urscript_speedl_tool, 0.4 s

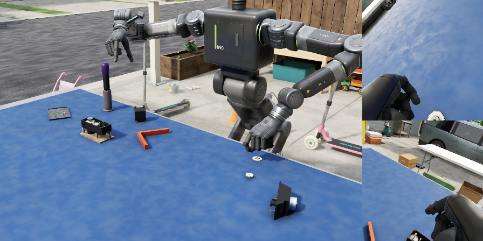R -238 370 1582, 25 91 -34, -43 -21 -88, 72, tips 15 -12 123, 15 106 124, 6 43 75, -10 40 66, -21 39 60. L 277 631 1251, 0 100 0, 91 0 40, 26, tips 16 -18 107, 16 -75 107, 6 -44 74, -10 -41 66, -22 -39 59. Base. Camera 1423, 0 38 93, 100 0 0

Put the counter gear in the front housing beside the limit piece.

speedl(in_tool([0.000, 0.000, 0.000, 0.00, 0.00, 0.00]), a=5) # right
rq_move(65) # right
set_thumb([0.000, 0.000, 0.000]) # right
set_index([0.000, 0.000, 0.000]) # right
set_middle([0.000, 0.000, 0.000]) # right
set_ring([0.000, 0.000, 0.000]) # right
set_little([0.000, 0.000, 0.000]) # right
speedl(in_tool([0.004, 0.003, 0.046, 0.00, 0.00, -0.64]), a=5) # left
rq_move(186) # left
set_thumb([0.000, 0.000, 0.000]) # left
set_index([0.000, 0.000, 0.000]) # left
set_middle([0.000, 0.000, 0.000]) # left
set_ring([0.000, 0.000, 0.000]) # left
set_little([0.000, 0.000, 0.000]) # left
set_base([0.000, 0.000, 0.000])
